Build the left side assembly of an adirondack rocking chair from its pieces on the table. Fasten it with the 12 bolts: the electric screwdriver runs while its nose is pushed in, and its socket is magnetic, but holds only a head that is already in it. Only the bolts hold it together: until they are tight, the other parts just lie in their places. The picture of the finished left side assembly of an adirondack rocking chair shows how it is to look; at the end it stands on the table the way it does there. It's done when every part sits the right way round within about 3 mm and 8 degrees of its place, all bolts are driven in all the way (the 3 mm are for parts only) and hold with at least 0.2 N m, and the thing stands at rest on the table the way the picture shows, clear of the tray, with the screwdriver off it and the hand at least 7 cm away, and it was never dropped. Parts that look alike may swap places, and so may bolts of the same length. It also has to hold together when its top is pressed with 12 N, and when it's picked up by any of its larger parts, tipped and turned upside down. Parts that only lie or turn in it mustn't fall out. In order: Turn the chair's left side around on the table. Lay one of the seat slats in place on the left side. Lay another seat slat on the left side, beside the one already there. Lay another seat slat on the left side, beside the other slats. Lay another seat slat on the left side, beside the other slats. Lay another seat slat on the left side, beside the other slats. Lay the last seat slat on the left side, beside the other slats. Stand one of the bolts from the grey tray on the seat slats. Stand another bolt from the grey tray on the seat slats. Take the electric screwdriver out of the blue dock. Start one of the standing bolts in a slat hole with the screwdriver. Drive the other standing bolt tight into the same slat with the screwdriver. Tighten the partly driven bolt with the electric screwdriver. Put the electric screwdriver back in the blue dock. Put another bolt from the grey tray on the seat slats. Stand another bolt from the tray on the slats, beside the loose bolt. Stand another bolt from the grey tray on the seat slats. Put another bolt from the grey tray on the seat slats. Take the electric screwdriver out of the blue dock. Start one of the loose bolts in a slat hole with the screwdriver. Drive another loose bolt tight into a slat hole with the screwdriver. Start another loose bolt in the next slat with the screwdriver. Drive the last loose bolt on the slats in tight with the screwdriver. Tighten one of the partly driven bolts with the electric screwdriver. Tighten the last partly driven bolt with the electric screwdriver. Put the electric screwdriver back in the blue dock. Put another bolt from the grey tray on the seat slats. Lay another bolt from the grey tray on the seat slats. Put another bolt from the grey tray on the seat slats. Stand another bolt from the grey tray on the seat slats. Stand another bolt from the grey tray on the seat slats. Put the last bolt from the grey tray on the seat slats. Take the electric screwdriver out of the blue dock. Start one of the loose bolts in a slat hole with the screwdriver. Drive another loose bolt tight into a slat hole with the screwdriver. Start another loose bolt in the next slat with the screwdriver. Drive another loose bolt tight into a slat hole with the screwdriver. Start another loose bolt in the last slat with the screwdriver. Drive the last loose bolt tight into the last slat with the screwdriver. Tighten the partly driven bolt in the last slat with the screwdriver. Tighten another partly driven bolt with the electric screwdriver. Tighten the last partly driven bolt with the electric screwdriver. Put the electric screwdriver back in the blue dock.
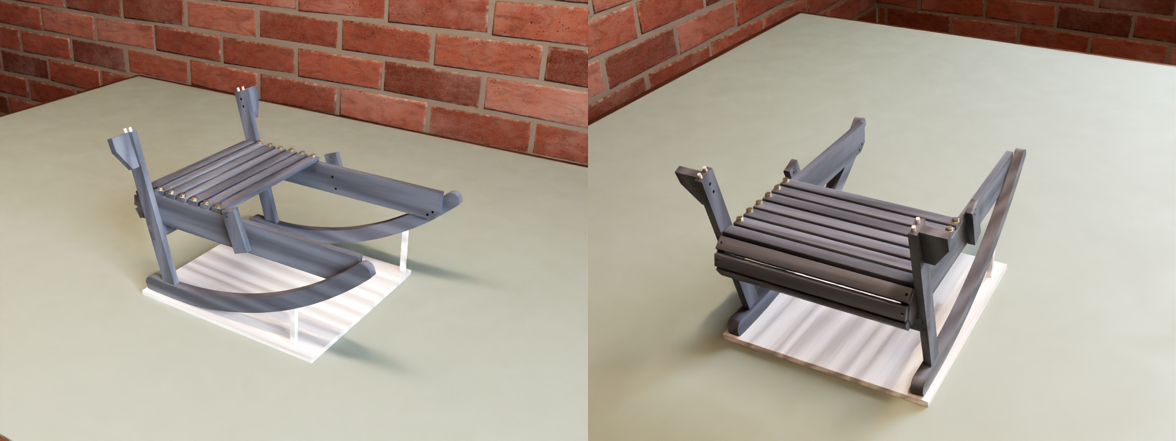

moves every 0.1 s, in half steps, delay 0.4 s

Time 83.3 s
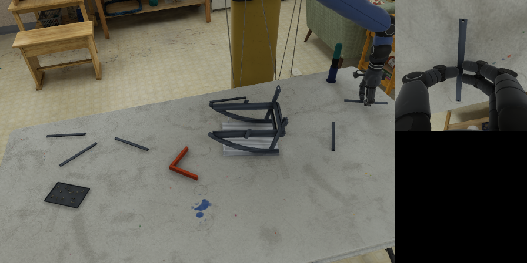C542 R675748570500600496518503598005t500484659i515511660m485511660e584610598

R454406490496472502500
R450410486494472500500e447422494
R444422486494474500500
R435436485494474500500
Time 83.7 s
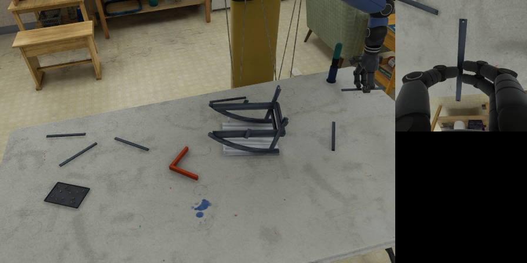C542 R665728568502600491499509600005t500484659i515511660m485511660e573591593

R424450478494472500500
R413474476496472499500
R407488476496474499500i500495498e408474490
R403494474496474499500
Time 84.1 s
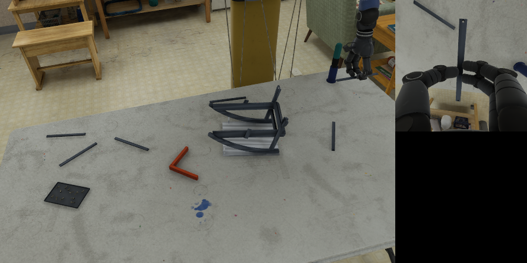C542 R654710565504599487479514597005t500484659i515511660m485511660e559573592

R403496472494472497500
R402500473494472497500e397492501
R402496473496474496500
R399498473496474496500e394494510
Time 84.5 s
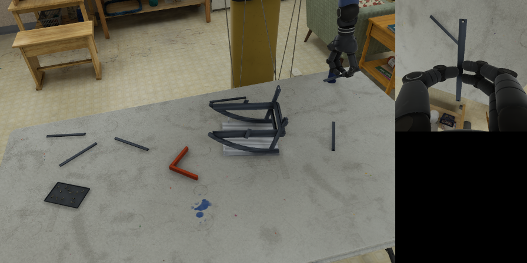C542 R634705560508598484459518589005t500484659i515511660m485511660e539564590

R395500472494474497500
R393498473496472496500
R395496472496472496500e389500524
R397498475496474496500
